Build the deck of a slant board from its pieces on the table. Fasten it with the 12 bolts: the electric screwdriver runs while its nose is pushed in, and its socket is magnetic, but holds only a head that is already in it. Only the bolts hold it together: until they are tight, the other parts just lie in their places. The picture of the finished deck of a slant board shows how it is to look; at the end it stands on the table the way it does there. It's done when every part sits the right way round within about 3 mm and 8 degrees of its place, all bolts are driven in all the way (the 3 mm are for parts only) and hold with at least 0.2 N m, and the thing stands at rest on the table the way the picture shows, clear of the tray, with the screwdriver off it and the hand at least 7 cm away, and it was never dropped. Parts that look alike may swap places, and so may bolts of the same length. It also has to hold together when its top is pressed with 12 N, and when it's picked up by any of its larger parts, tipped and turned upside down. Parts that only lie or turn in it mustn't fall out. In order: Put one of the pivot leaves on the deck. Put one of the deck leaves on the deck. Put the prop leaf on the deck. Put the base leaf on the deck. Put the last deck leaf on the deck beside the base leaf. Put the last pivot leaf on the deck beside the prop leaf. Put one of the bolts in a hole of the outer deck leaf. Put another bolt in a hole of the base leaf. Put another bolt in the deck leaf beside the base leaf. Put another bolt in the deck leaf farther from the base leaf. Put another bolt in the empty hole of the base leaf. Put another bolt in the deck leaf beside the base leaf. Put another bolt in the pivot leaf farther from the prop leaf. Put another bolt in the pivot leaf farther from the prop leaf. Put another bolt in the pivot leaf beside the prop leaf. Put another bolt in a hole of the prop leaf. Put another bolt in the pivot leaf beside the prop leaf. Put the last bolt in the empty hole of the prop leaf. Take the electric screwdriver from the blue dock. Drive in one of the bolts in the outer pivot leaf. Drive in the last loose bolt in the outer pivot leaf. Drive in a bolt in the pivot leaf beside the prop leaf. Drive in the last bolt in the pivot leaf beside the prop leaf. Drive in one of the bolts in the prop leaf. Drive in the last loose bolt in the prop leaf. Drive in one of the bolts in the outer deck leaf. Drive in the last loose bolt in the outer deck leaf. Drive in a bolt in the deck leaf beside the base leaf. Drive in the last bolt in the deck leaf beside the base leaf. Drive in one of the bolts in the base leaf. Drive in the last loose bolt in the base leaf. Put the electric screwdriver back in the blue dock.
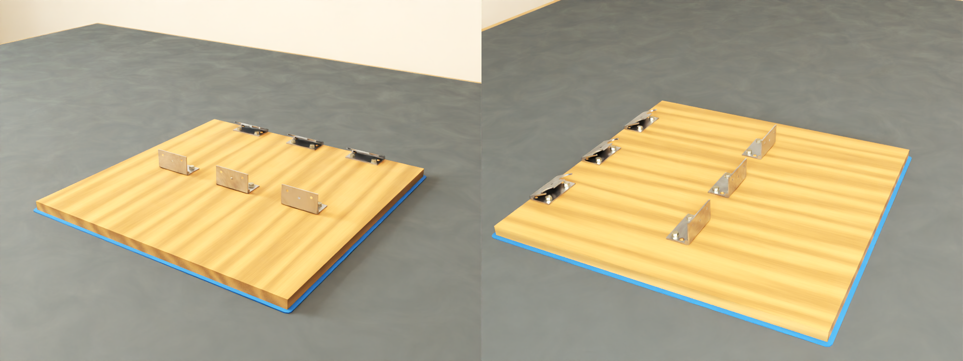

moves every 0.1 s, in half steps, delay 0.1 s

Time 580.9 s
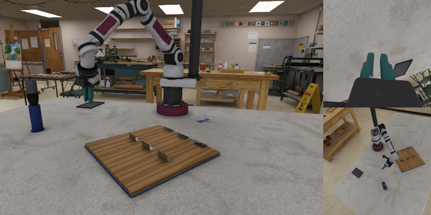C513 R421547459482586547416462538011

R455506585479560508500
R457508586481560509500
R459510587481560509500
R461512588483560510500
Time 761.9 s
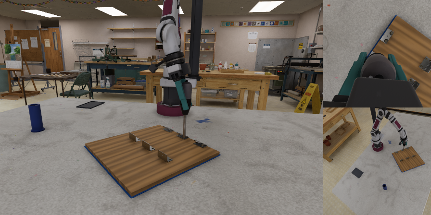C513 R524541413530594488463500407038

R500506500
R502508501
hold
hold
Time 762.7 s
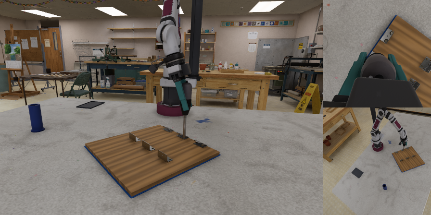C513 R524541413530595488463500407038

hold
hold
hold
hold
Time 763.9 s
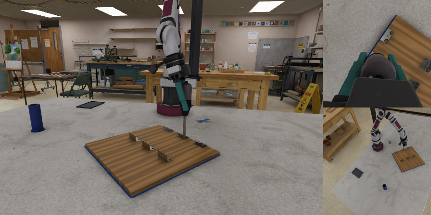C513 R524542413530595488463499407038

hold
hold
hold
hold
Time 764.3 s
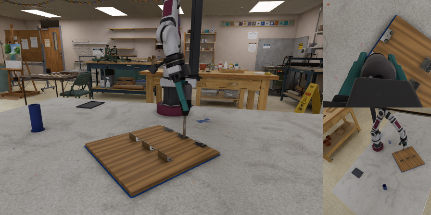C513 R524542413530594488463499407038

hold
hold
hold
hold
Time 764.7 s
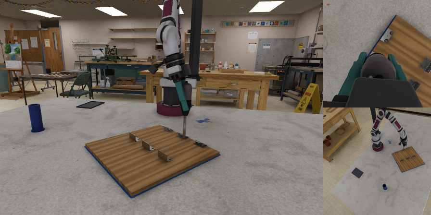C513 R524542413530594488463499407038

hold
hold
hold
hold
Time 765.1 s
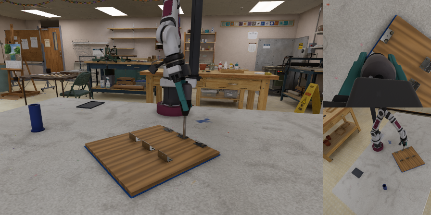C513 R524542413530594488463499407038

hold
hold
R500502500
R500496500
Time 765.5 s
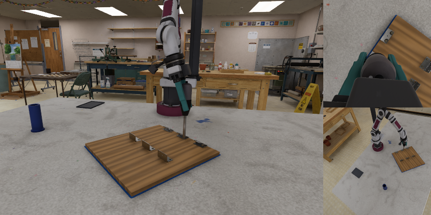C513 R524541413530594488463500407038

R499486502
R498478504
R491472507
R482472512
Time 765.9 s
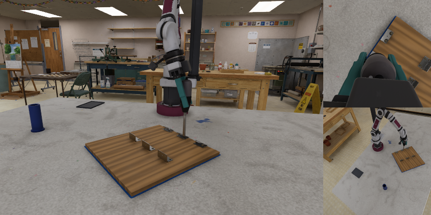C513 R523537414530594487463499407038

R480482516
R483494515502500501500
R487504510
R494506504
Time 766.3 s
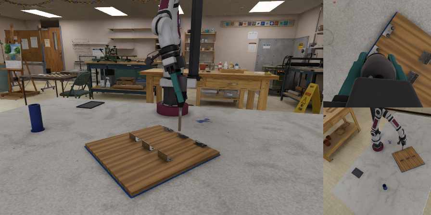C513 R519536417530595488463500407038

R499506502
R499506502
hold
R500500500
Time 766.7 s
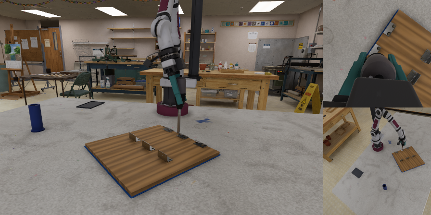C513 R519537417530595488463500407038

hold
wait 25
R501498503
R500500504
R502500505
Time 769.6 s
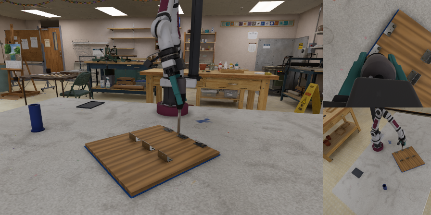C513 R519537418530595488463500407038

R502500505
R502502505
R501504503
R500504500
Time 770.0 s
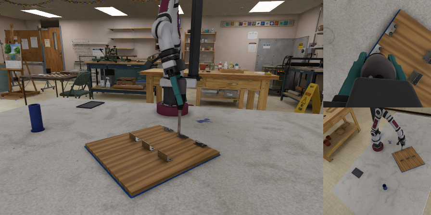C513 R520538419530595488463500407038

R500502500
R500502500
R500500500
hold
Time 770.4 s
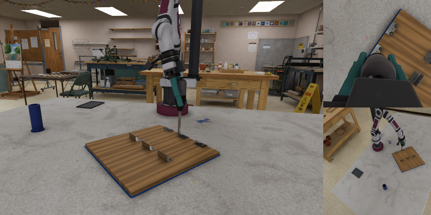C513 R520539419530595488463500407038

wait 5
R500500500
R498500499
hold
R496498498
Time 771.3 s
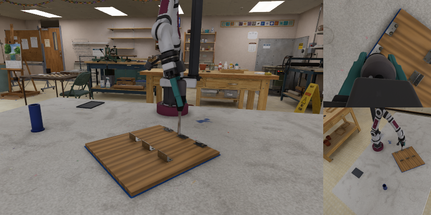C513 R520539418530595488463500407038

R497498497
hold
hold
hold
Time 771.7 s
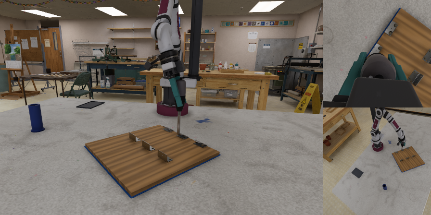C513 R519539418530595488463500407038

R500496500
R501496503
R503498503
hold
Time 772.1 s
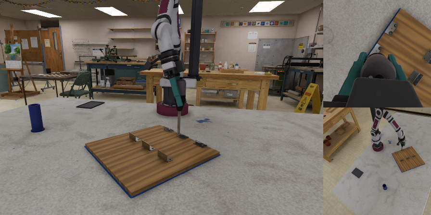C513 R520539419530595488463500407038

R502502501
R498502499
R497500497
R497500497
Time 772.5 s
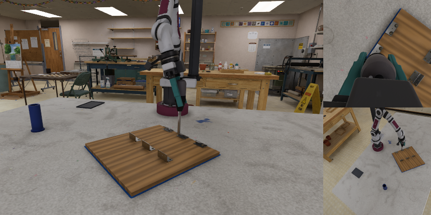C513 R520539418530595489463501407038

R496500498
R496498498
R498498499500500500500
hold
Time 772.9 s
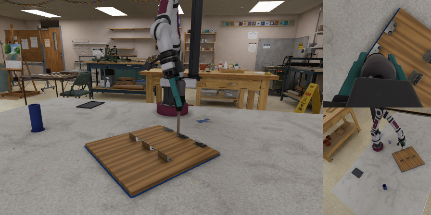C513 R519539418530595488463500407038

R500496500
R502496501
R505498504
hold
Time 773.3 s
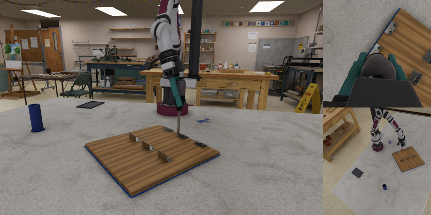C513 R519539418530595488463500407038

hold
R500500500
hold
R500500500
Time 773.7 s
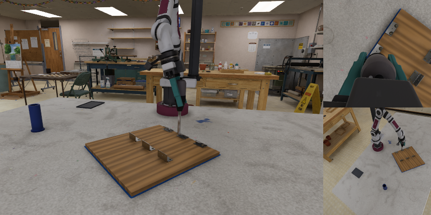C513 R520539419530595488463500407038

hold
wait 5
R500496500
R500492500
R500488500
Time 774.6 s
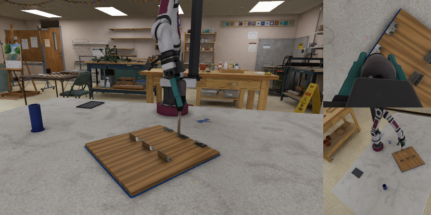C513 R520539419530595488463500407038

R500486500
R500486500
R498486499
R499488502
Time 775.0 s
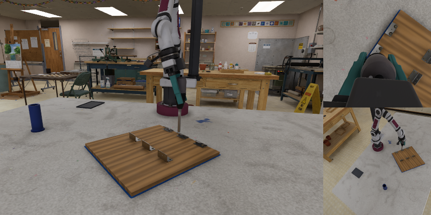C513 R520536419530595488463500407038

R500494504
R501498507
R501498507
R499498506
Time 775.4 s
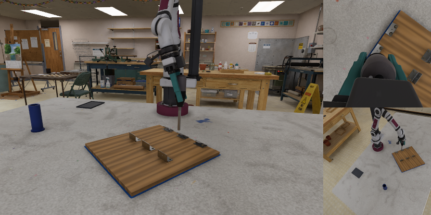C513 R520536420530595488463500407038

hold
hold
hold
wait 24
R501500498
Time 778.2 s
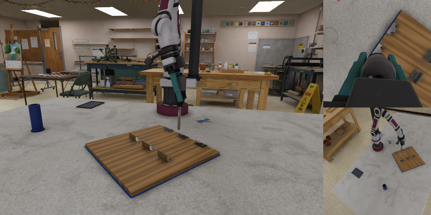C513 R520536420530595488463500407038

R500504496
R501504494
R501504494
R499506497
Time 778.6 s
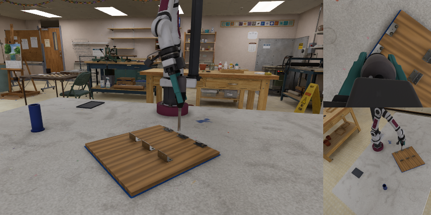C513 R520537419530595488463500407038

R498506499
R500506500
R500506500
R500506500
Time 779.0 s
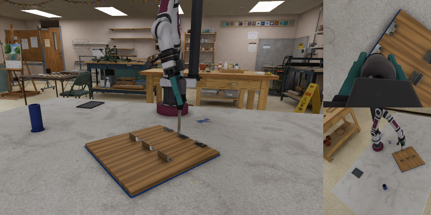C513 R520539419530595488463500407038

R500504500
R500502500
hold
hold
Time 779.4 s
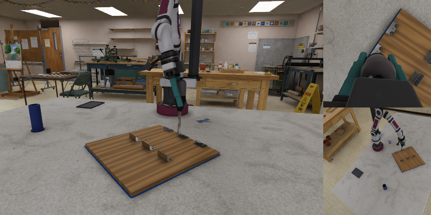C513 R520540419530595488463500407038

hold
hold
hold
hold
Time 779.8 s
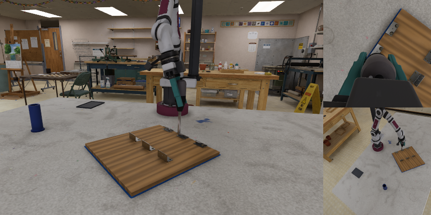C513 R520540419530595488463500407038

R500502500
R500508500
R500512500
R499514502
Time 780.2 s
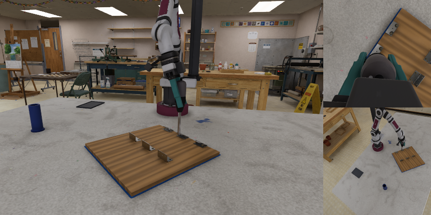C513 R520541419530595488463500407038

R499508502
hold
R502504501
hold
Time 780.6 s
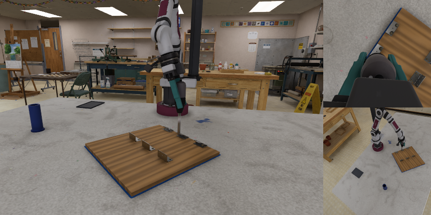C513 R520541419530595488463500407038

R499506502
R499508502
hold
hold
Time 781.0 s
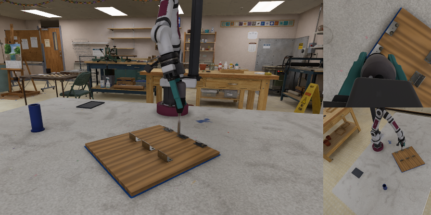C513 R520541419530595488463500407038

hold
hold
R500506500
hold
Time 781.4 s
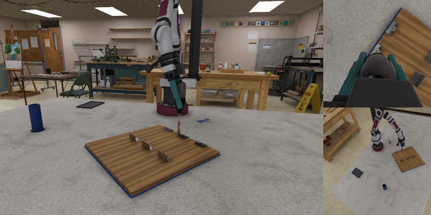C513 R520541419530595488463500407038

hold
R499506502
hold
R500506500
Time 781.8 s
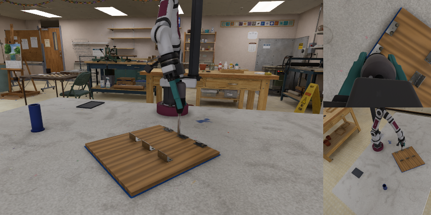C513 R520541419531594488463500407038

hold
hold
R499506502
hold
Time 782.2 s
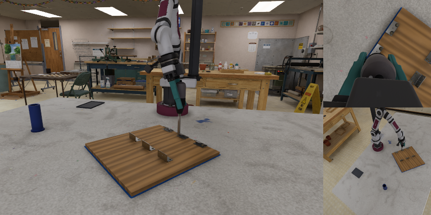C513 R520542419531594488463500407038

R500506500
hold
hold
R499506502
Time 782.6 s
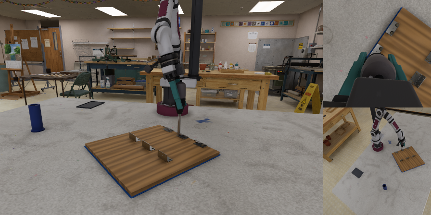C513 R520542419530595488463500407038

hold
hold
hold
hold
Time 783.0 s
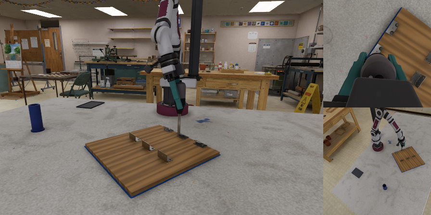C513 R520542419531594488463500407038

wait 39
R500502500
R500496500
R500488500
R501478498
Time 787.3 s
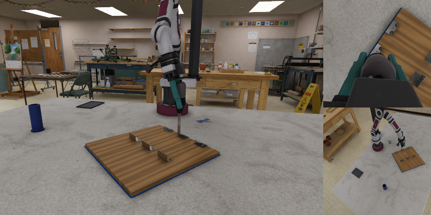C513 R520541419530595488463500407038

R507470490
R513472479498500499500
R523478466
R532482455497500501500
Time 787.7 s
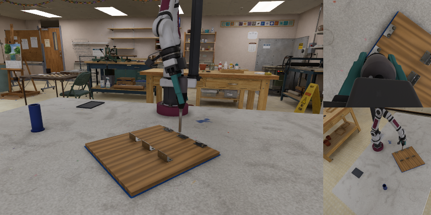C513 R522535415530595488463500407038

R536488450
R536496450
R533502458501500498500
R526508470
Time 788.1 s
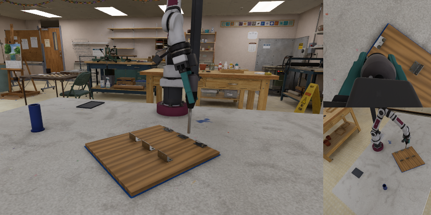C513 R529534405529595488464499407038

R517510481
R507510490
R502508496
R500506500
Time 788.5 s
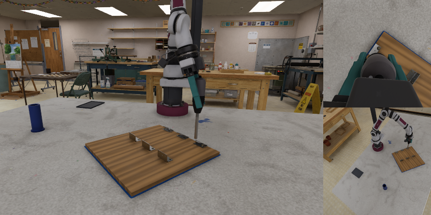C513 R532536401530595488464500407038

hold
hold
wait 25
R499500502
R500502504
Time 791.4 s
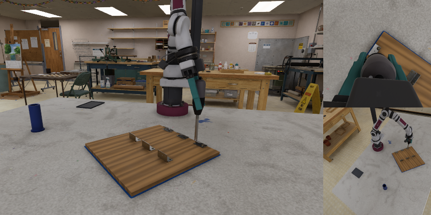C513 R532537401530595488464500407038

R502502505
R502500505
R501500507
R500504504
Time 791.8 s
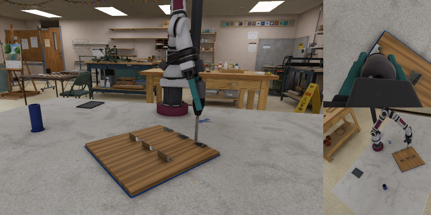C513 R533538403530595488464500407038

R500506500
R500506500
R500504500
hold
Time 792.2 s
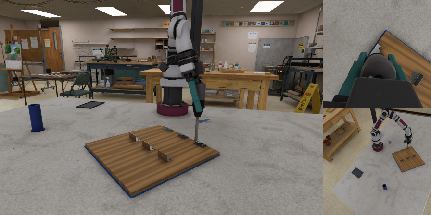C513 R533539403530595488464500407038

hold
R500500500500500500500
hold
hold
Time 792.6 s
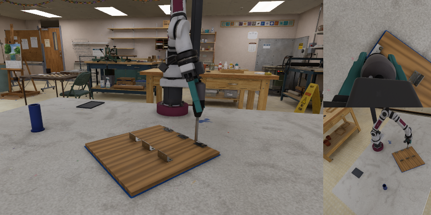C513 R533539403530595488464500407038

hold
hold
R500502500
R500504500
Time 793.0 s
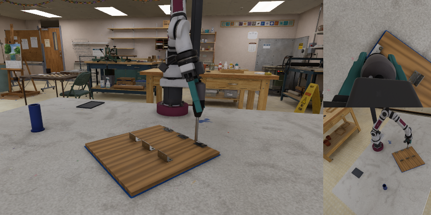C513 R533539403530595488464500407038

R500508500
R498508499
R498504499
R498506499
